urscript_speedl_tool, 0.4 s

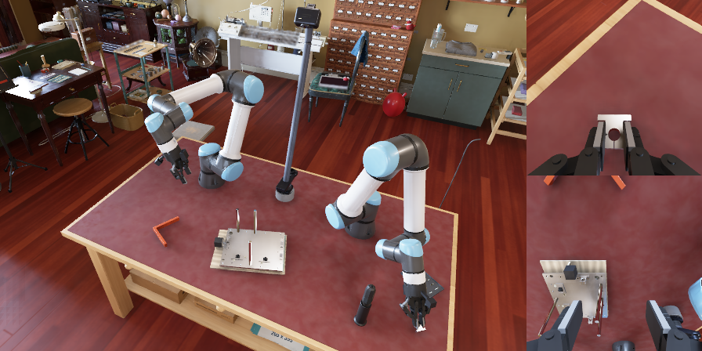R -323 950 1229, 34 94 -3, 9 0 100, 62. L 594 1206 709, 14 82 -55, -97 0 -26, 17. Camera 1252, 1 61 79, 100 -2 0

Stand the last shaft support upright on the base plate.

speedl(in_tool([0.000, 0.000, 0.000, 0.00, 0.00, 0.00]), a=5) # right
rq_move(69) # right
speedl(in_tool([0.029, 0.004, 0.008, 0.02, -1.33, 0.14]), a=5) # left
rq_move(228) # left
